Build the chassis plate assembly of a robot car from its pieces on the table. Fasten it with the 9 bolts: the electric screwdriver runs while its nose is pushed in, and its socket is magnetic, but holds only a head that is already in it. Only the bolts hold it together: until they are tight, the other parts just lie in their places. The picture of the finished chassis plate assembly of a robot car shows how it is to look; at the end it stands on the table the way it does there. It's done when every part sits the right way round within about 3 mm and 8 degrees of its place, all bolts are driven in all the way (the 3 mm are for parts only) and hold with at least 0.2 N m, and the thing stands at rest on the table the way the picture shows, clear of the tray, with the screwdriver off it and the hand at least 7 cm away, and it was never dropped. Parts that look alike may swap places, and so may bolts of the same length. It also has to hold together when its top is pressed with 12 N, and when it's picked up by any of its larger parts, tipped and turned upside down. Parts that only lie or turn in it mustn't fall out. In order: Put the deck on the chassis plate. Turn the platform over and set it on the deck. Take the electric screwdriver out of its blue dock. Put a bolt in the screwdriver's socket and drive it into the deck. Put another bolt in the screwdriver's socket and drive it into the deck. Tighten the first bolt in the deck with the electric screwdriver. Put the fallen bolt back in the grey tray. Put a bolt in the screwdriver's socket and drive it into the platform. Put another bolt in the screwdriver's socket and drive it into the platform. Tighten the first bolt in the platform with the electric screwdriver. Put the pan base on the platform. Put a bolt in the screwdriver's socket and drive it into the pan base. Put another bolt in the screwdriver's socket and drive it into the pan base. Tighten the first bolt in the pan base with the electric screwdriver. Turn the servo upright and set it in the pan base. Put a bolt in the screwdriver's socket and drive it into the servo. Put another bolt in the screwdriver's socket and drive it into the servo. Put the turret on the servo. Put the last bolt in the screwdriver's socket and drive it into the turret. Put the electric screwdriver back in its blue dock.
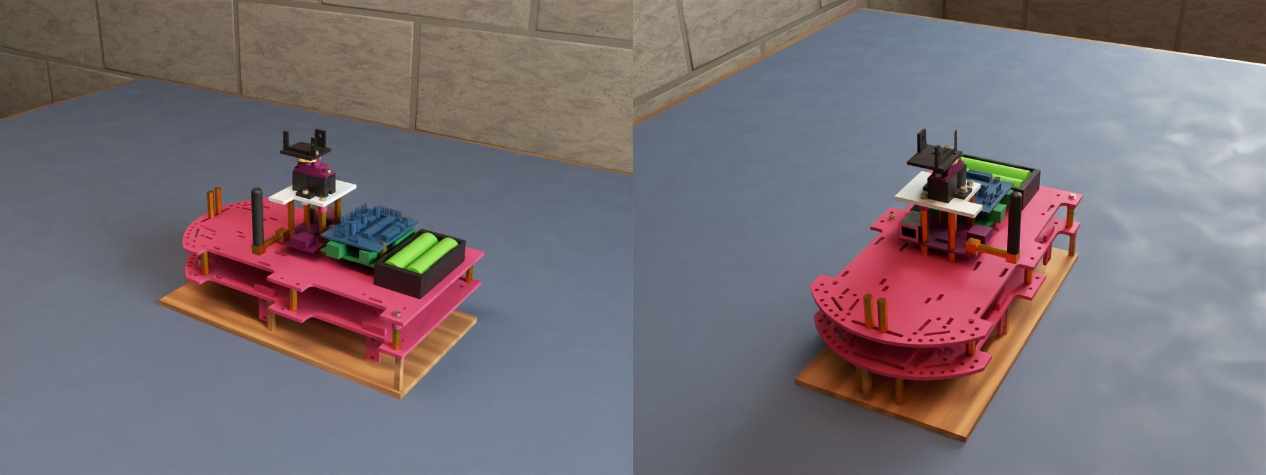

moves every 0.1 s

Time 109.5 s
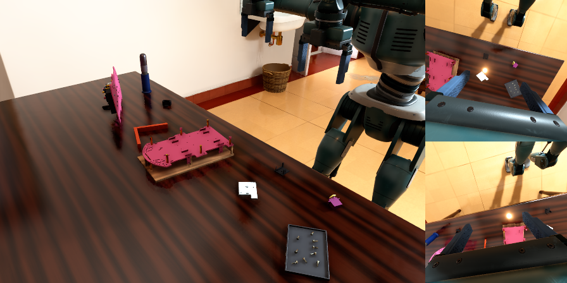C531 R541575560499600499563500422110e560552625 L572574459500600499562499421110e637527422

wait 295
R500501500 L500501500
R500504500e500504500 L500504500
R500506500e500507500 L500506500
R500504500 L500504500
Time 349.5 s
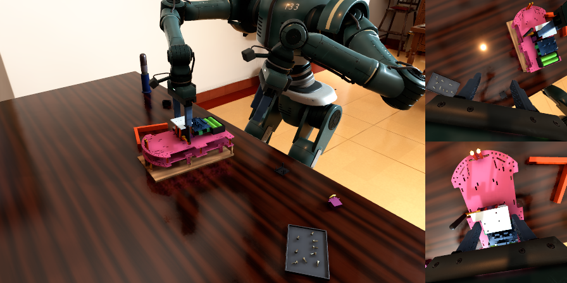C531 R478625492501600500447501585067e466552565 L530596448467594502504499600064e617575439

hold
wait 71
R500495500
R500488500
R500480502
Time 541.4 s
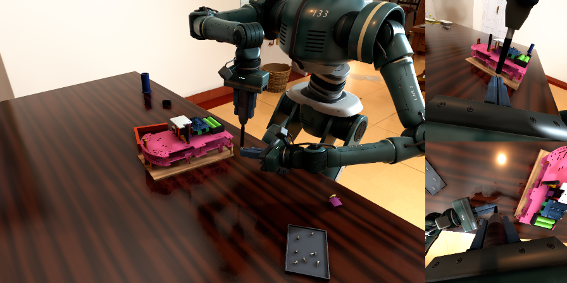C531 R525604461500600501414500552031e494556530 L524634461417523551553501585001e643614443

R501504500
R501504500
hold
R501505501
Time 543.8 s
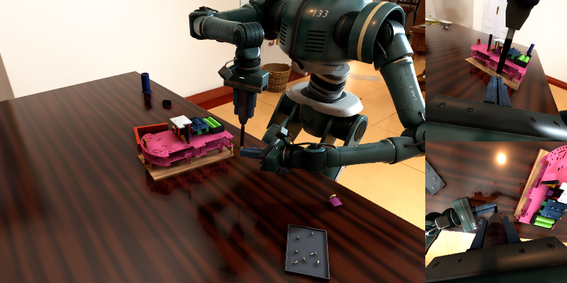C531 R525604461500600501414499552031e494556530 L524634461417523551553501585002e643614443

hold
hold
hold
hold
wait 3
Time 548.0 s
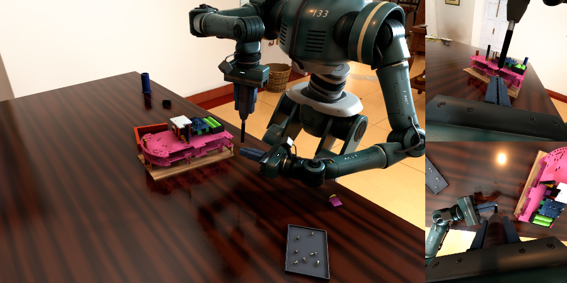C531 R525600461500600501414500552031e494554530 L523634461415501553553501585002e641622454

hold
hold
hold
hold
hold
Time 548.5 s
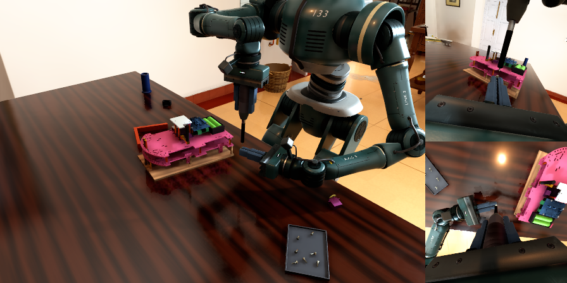C531 R525600461500600501414500552031e494554530 L523634461415501553553501585002e641622454

hold
hold
hold
hold
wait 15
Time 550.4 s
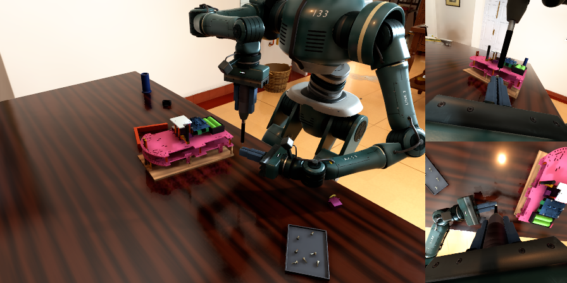C531 R525600461500600501414500552031e494554530 L523634461415501553553501585002e641622454

hold
hold
hold
hold
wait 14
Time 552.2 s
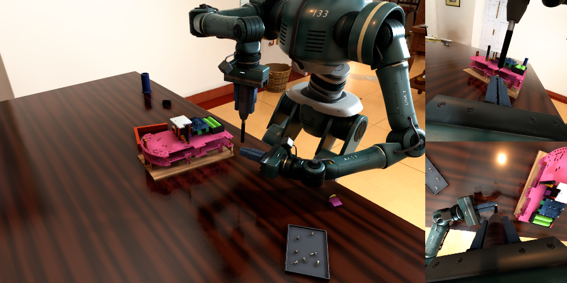C531 R525600461500600501414500552031e494554530 L523634461415501553553501585002e641622454

hold
R500501500
R499507500
R499511500
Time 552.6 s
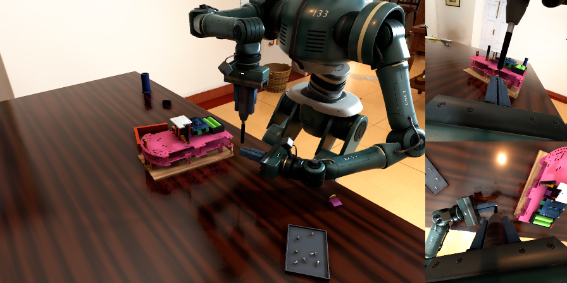C531 R525602461500600501414500552031e494555530 L523634461415501553553501585002e641622454

R499512500
R500510500
R500508500
R500504501
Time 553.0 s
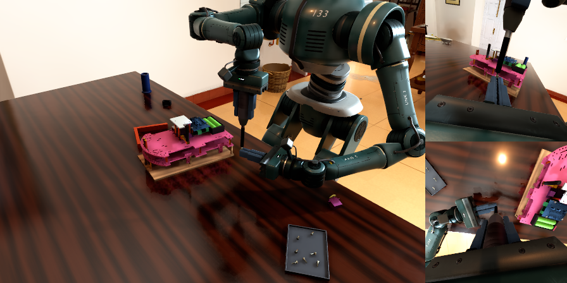C531 R525605461501600500414500551031e494556530 L524635461415502553553501585002e641622454

L499495500
R499505501
hold
hold
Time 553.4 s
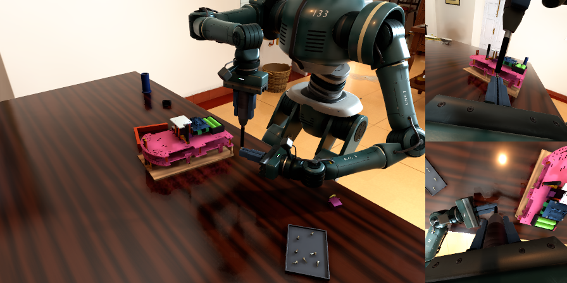C531 R525605461501600500414500551031e494556530 L523634461415502553553501585001e641622454

hold
hold
hold
hold
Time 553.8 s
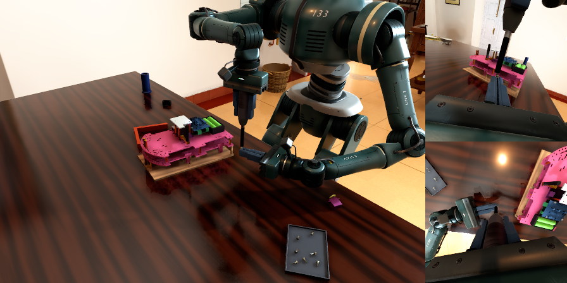C531 R525604461500600500414500551031e494556530 L523634461415502553553501585001e641622454

R500505501
hold
hold
hold
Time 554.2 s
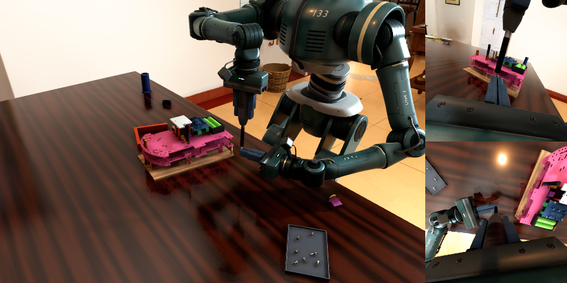C531 R525604461500600500414500551031e494556530 L523634461415502553553501585001e641622454

hold
hold
hold
hold
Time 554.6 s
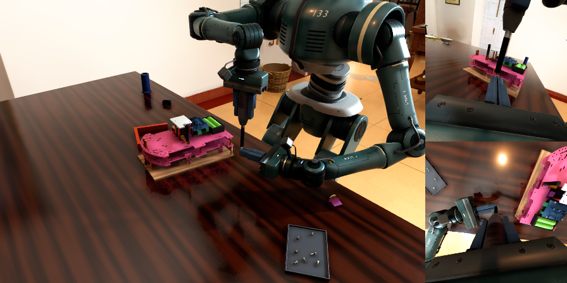C531 R525604461500600500414500551031e494556530 L523634461415502553553501585001e641622454

Re500495501
Le500501501
hold
hold
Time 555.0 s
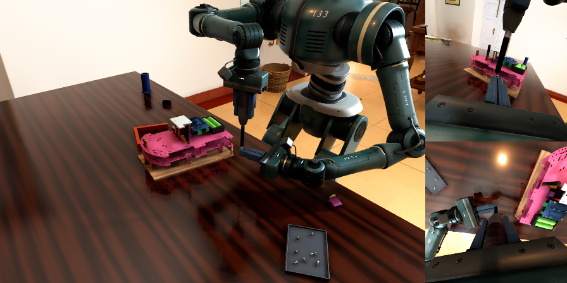C531 R525604460500600500414500551031e494553530 L523634461415502553553501585001e641622454

R500505502
R500501501
R500500501
hold
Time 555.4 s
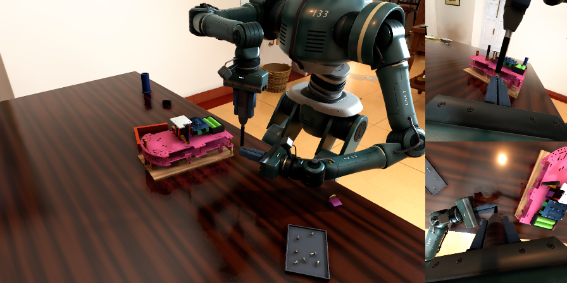C531 R525604461500600500414500552031e494553530 L523634461415501553553501585002e641622454

hold
hold
hold
hold
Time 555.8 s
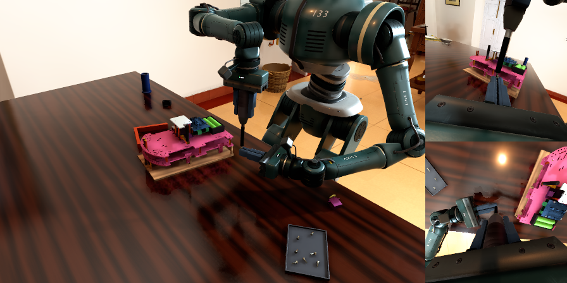C531 R525604461500600500414500552031e494553530 L523634461415501553553501585002e641622454

hold
hold
hold
hold
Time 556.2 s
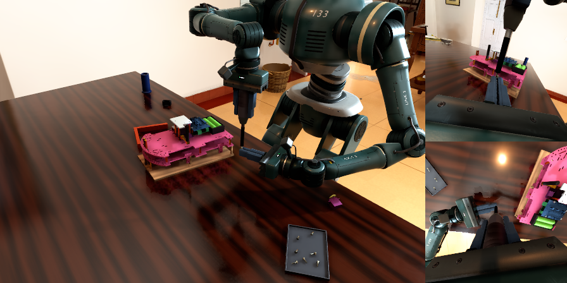C531 R525604461500600500414500552031e494553530 L523634461415502553553501585002e641622454

hold
hold
hold
hold
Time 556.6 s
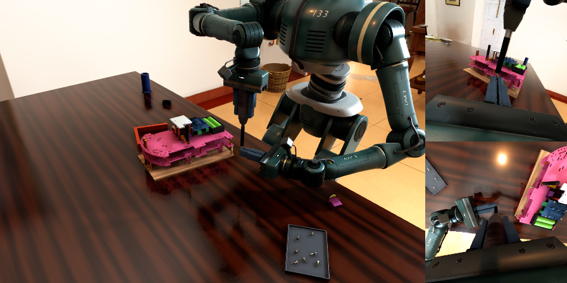C531 R525604461500600501414500552031e494553530 L523634461415501553553501585002e641622454

hold
hold
hold
hold
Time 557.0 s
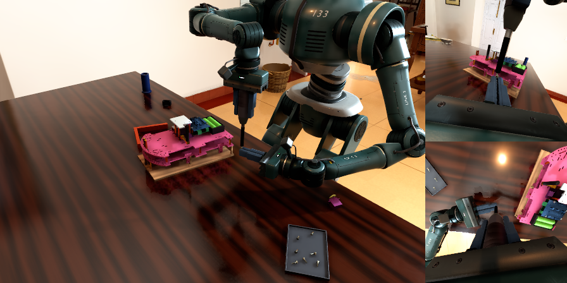C531 R525604461500600500414500552031e494553530 L523634461415502553553501585002e641622454

hold
hold
hold
hold
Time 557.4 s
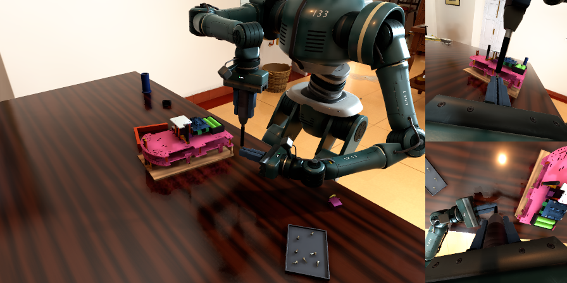C531 R525604461500600500414500551031e494553530 L523634461415502553553501585002e641622454

hold
hold
hold
hold
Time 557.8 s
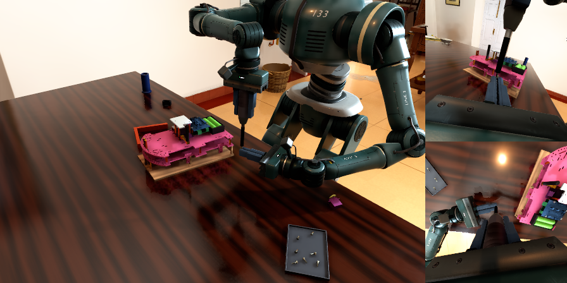C531 R525604461500600500414500552031e494553530 L523634461415501553553501585002e641622454

hold
hold
R500504501
R500505501
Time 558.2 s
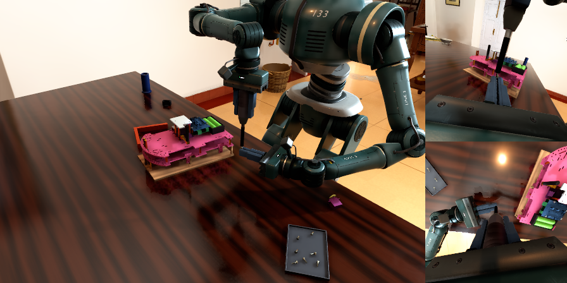C531 R525604461500600500414500552031e494553530 L523634461415501553553501585002e641622454

hold
hold
R500504501
R500505501
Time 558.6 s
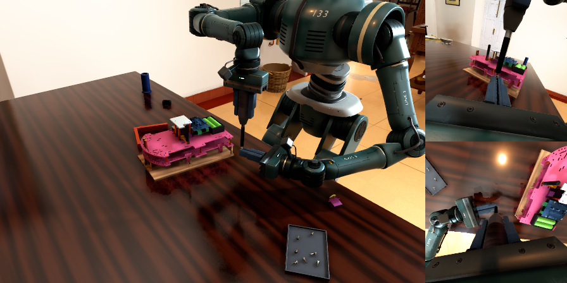C531 R525604461500600500414500551031e494553530 L523634461415502553553501585002e641622454

hold
hold
R500505501
hold
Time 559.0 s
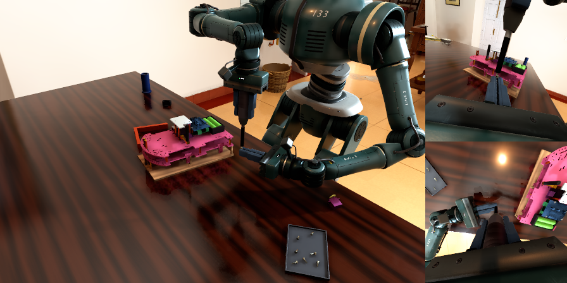C531 R525604461500600500414500551031e494553530 L523634461415502553553501585002e641622454

hold
hold
hold
hold
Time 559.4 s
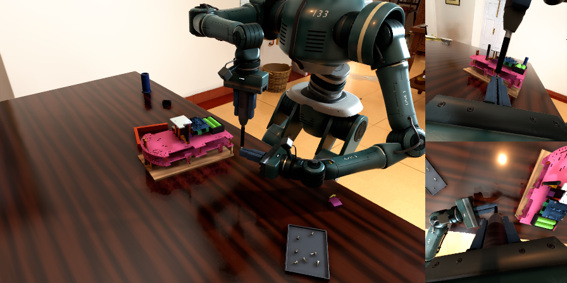C531 R525604461500600500414500551031e494553530 L523634461415502553553501585002e641622454

hold
hold
hold
hold
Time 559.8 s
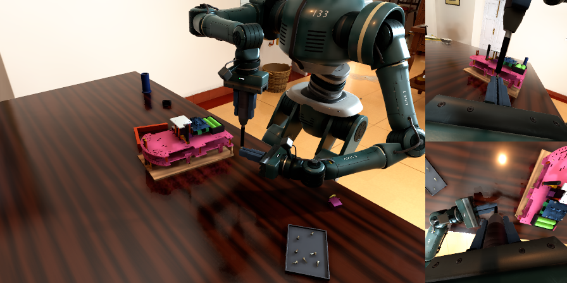C531 R525604461500600500414500551031e494553530 L523634461415502553553501585002e641622454

hold
hold
R499502502
R499500502
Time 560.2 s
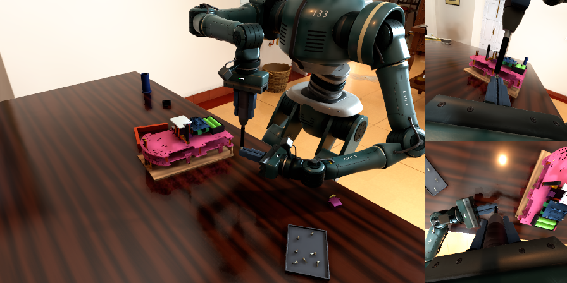C531 R525604460500600500414501552031e494553530 L523634461415502553553501585002e641622454

R500500502
hold
hold
hold
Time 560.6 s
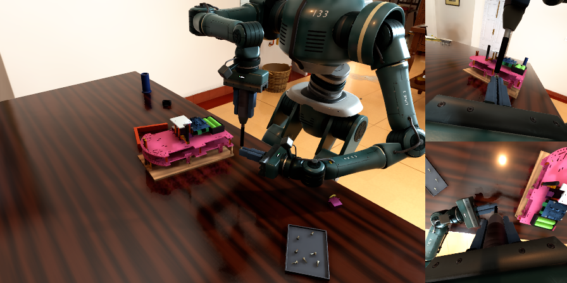C531 R525603461500600500414500552031e494553530 L523634461415501553553501585002e641622454

hold
hold
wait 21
R500500501
R500495501
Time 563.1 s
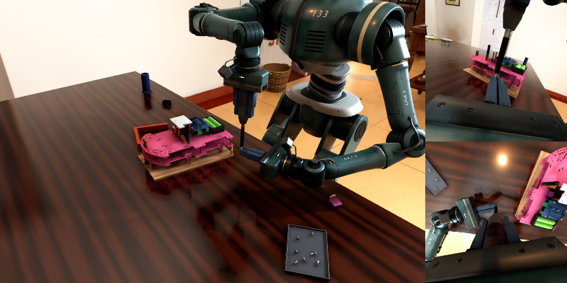C531 R525603460500600500414500552031e494553530 L523634461415501553553501585002e641622454

R500492501
R500491501
R500492501
R501495500
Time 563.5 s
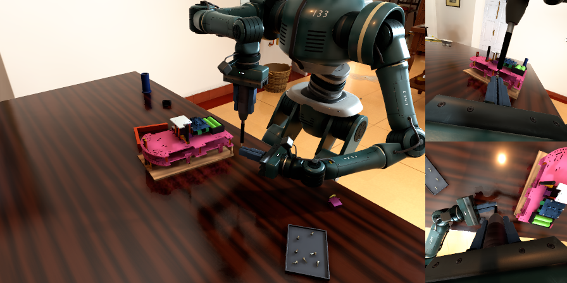C531 R525600461500600501414500552031e494551530 L523633461415501553553501585002e641622454

hold
R500499500
hold
hold
R500499500
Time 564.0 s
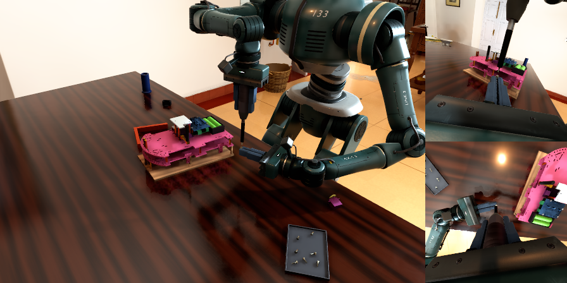C531 R525600461500600501414500552031e494551530 L523633461415501553553501585002e641622454

hold
hold
L500501500499500498500
L501500500496500493500
L501500499493500489500
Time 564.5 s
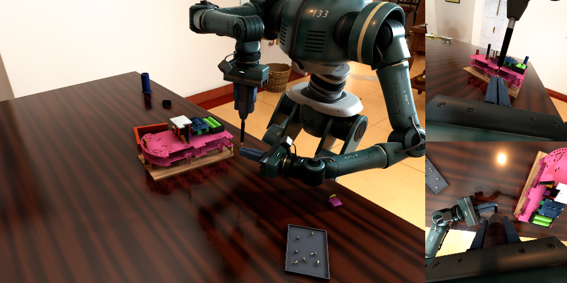C531 R525600461500600501414500552031e494551530 L523634461415506553553500585002e642620452

L501499499491501486500
L501500499491501485500
L501500499493500488500
L501500499495499493500
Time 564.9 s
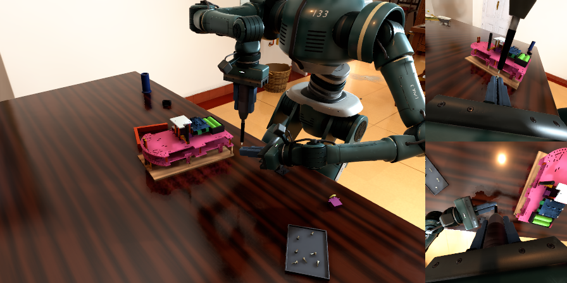C531 R525600461500600501414500552031e494551530 L524634461419529551553500585002e643610439

L501500500498500497500
hold
hold
hold
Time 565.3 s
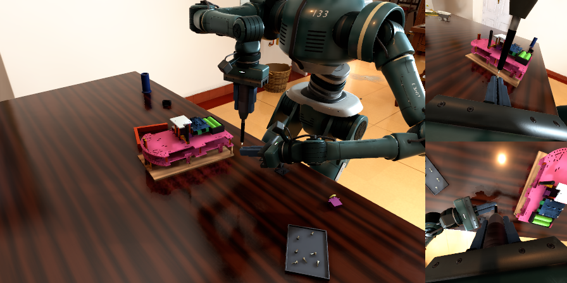C531 R525600461500600501414500552031e494551530 L524634461420532551553500585002e643609438

hold
hold
hold
hold
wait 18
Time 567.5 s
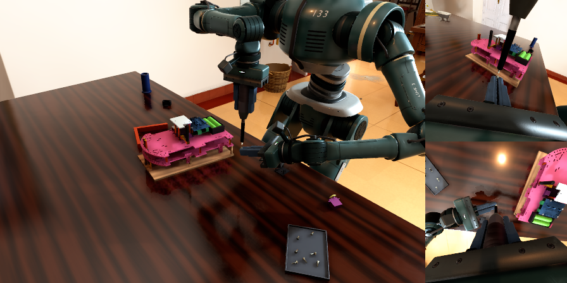C531 R525600461500600501414500552031e494551530 L524634461420532551553500585002e643609438

hold
hold
hold
hold
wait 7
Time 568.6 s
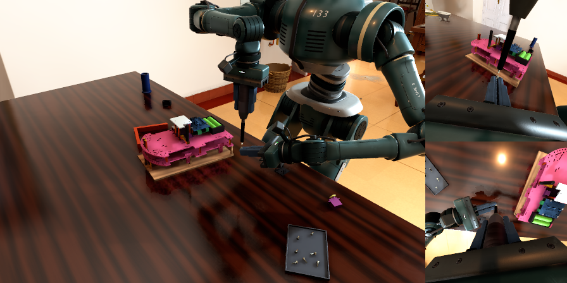C531 R525600461500600501414500552031e494551530 L524634461420532551553500585002e643609438

hold
hold
hold
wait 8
R500502500
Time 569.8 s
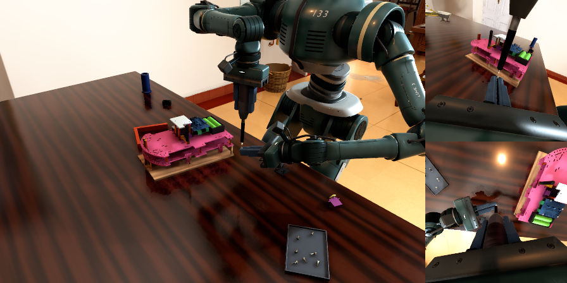C531 R525600461500600501414500552031e494551530 L524634461420532551553500585002e643609438

R500509501
R499513501
R499512501
R500511501
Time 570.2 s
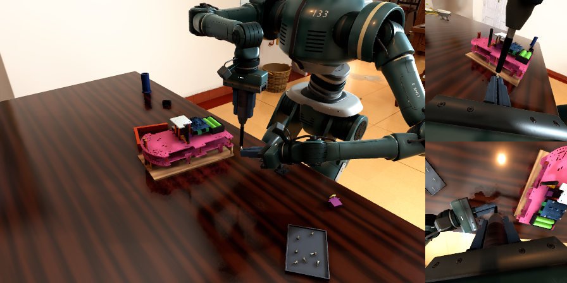C531 R524604461500600501414499552031e494553530 L524635461420533550553500585002e643609438

R501506500 L499495500
R501502500
R501503500
hold
